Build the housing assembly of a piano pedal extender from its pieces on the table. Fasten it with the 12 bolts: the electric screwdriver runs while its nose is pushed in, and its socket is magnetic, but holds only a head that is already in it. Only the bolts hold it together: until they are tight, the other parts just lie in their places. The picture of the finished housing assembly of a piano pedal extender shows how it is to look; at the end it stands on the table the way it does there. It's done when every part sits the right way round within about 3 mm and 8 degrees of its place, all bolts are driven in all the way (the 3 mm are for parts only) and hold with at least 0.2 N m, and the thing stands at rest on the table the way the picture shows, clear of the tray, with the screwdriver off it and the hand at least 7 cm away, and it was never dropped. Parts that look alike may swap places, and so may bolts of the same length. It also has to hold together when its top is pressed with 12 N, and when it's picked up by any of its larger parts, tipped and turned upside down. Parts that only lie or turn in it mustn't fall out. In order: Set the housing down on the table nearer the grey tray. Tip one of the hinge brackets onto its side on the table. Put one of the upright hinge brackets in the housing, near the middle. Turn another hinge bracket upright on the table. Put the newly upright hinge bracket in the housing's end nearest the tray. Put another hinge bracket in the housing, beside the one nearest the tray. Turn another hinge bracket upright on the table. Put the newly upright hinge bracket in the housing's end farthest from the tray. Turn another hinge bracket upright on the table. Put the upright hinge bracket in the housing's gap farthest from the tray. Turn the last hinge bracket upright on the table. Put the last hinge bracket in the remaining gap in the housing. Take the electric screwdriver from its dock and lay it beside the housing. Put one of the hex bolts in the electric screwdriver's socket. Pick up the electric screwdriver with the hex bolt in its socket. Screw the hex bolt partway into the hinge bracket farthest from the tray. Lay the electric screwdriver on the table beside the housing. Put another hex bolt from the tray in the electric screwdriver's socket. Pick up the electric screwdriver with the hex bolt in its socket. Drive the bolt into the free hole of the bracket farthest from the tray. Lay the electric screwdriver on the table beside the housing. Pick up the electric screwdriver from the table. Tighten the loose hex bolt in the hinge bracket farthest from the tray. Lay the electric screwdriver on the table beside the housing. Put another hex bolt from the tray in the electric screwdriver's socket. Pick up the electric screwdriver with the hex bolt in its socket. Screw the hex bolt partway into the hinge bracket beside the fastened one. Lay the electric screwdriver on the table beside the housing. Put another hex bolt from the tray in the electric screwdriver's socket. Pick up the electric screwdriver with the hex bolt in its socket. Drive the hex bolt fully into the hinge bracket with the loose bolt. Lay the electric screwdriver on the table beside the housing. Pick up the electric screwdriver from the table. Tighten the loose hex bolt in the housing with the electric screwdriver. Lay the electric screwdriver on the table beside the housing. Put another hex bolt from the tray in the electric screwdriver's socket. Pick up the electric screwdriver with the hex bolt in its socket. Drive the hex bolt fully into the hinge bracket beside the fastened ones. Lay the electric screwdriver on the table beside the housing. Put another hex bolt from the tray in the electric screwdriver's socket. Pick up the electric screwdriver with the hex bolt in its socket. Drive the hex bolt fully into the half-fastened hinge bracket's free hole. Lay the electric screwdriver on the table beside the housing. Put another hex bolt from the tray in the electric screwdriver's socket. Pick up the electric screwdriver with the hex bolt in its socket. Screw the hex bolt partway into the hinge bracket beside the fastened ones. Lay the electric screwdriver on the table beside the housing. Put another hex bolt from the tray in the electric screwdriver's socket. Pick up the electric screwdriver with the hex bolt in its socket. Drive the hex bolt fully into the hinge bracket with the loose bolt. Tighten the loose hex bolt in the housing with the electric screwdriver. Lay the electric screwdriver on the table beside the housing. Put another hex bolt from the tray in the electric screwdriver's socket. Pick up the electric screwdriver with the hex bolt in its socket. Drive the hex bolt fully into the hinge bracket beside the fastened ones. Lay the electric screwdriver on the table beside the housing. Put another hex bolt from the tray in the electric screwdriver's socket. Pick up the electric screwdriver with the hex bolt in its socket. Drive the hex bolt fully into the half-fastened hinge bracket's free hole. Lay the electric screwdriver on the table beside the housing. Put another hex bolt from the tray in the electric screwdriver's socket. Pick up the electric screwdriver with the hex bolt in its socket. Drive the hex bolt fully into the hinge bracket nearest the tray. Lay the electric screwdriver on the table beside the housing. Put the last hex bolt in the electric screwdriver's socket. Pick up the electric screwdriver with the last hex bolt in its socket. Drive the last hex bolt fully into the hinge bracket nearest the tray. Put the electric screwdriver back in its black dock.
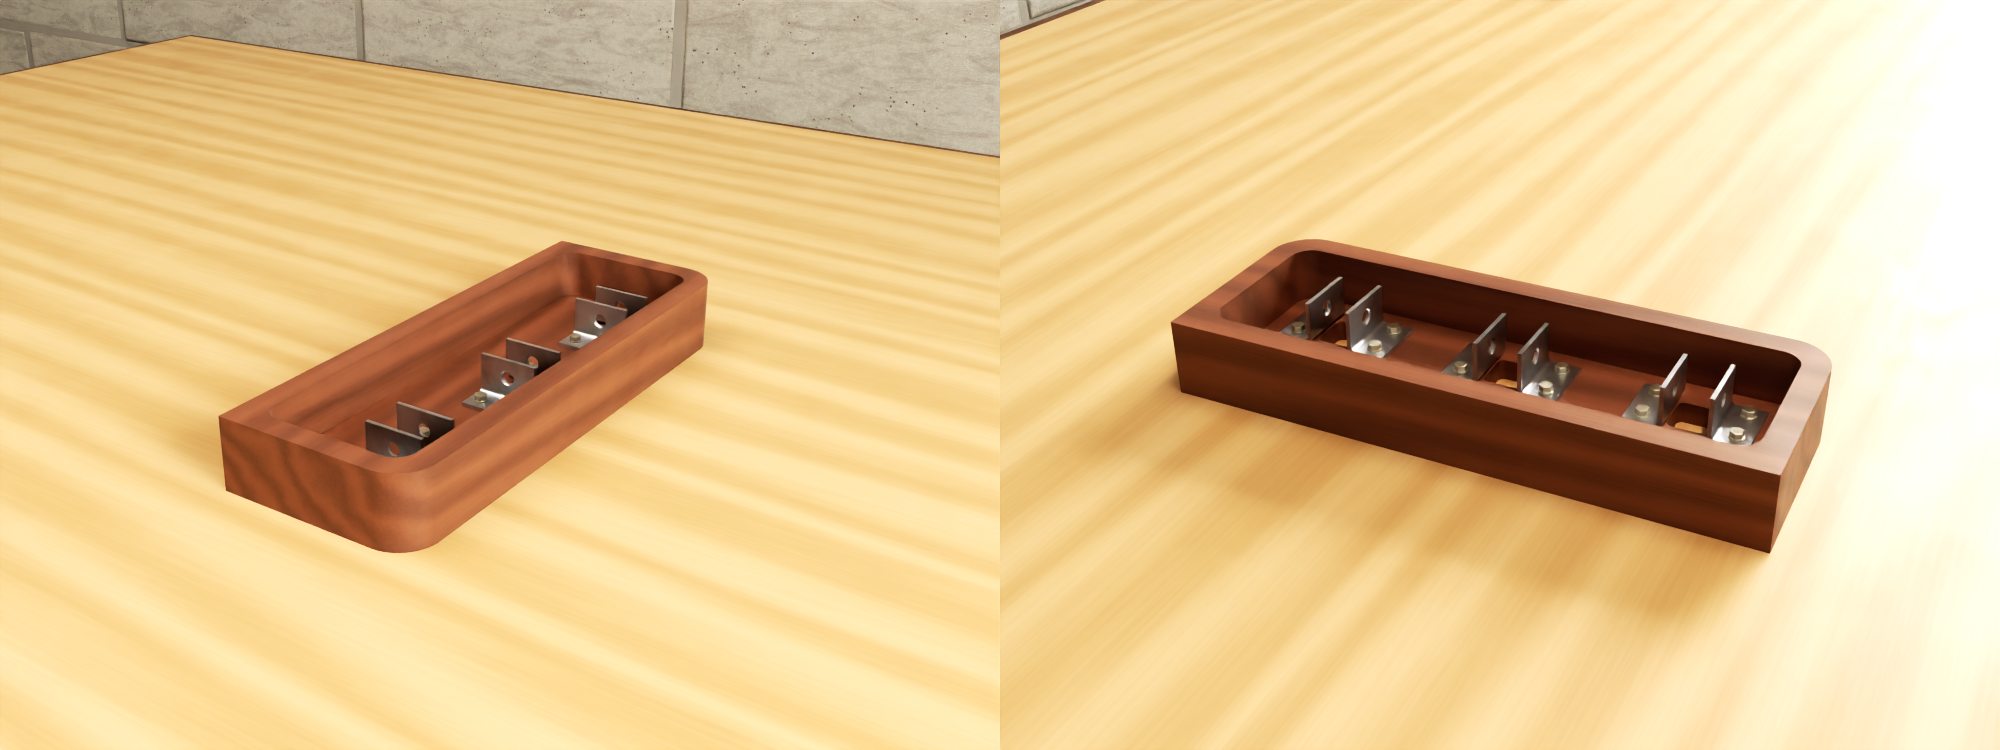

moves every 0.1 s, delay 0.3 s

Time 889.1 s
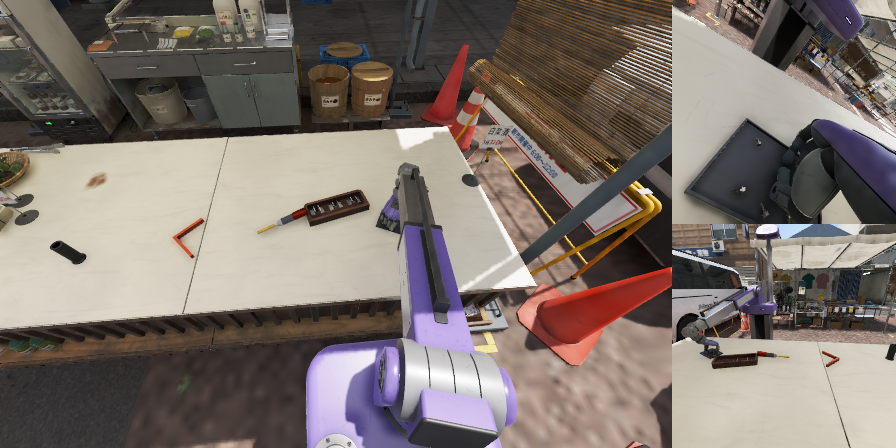C554 R558725410500600500454500411000t518537603i519558603m506536586r491531579l482532570e563667413 E495554

Rt501503499i501497499m500498496r500499496l501500496
R501500499t500504499m500499496r500499496l501500496
Rt500504499i500496499m500499496r500499496l501500496
Rt500504498i500496498m501499496r500499496l501500496
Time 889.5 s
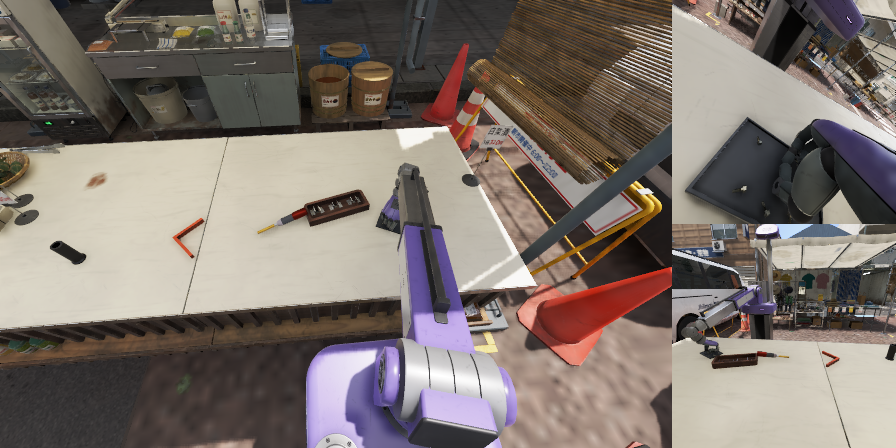C554 R558725410500600500454500411000t518542601i520554601m506534581r491530574l483531565e563667412 E495554

Rm501499496r500499496
R500501500m500499496r500499496l500500497
Rm500500496r500500496
hold
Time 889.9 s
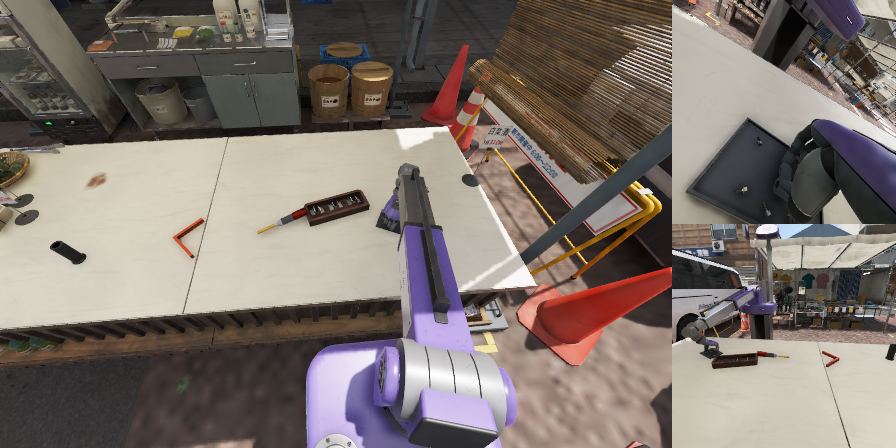C554 R558725410500600500454500411000t518542602i520554602m507532576r492529569l484531559e564667412 E495554

Rm500500497r500500497
Rm500500498r500500497
hold
R500498500i501497498r500501498
R500495500t500503499r500501498
R498491501i500498499
R496488502t500502499l500500501
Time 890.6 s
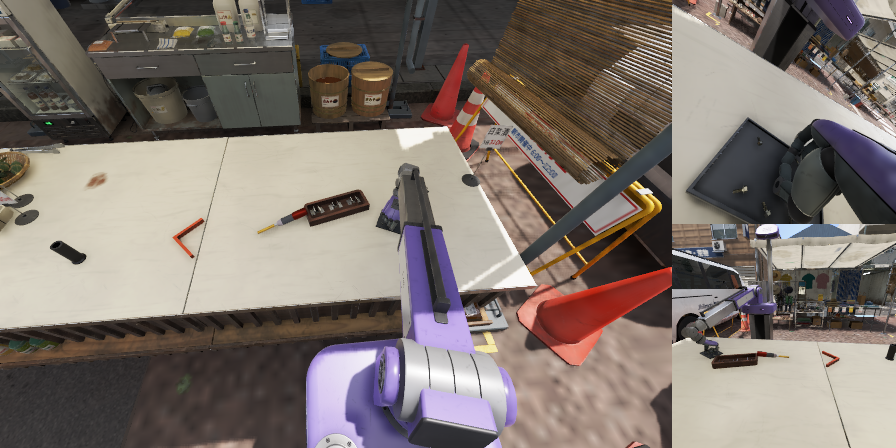C554 R558725410500600500454500411000t518542602i520553602m507532570r492528565l483531556e564667413 E495554

R494488504m500501501r500501499l500500502
R494490506m500501502
R495494505r500501500l501500503
Rm500500502
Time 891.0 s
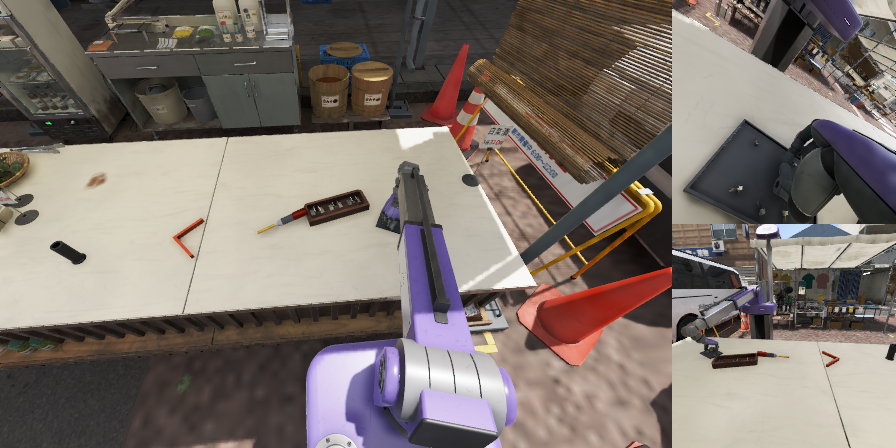C554 R557723411500600500454500411000t518542603i520554602m507532570r492529564l483531556e563665413 E495554

Rm500500502r499500500l501500503
Rt500501499
Ri500498499r499500500
Rt500502499m500500501
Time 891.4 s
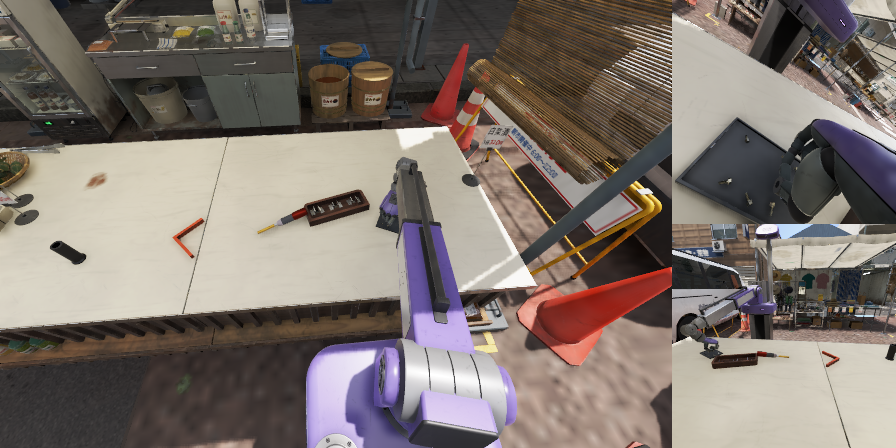C554 R555720413500600500454500411000t518542603i520554602m507533572r492530565l483531558e561663415 E495554

hold
R499497499r500500499
R492491499500503501500
R482486499500506501500
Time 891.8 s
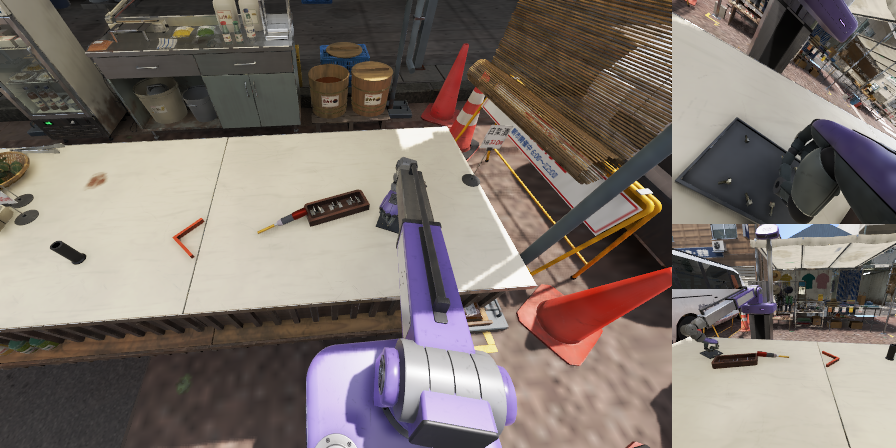C554 R555720413500600500454500411000t518542602i520554602m507533574r492529567l483531559e561663415 E495554

R468484498500511501500
R456486496500514501500
R447488495500518501500
R445490495500521501500
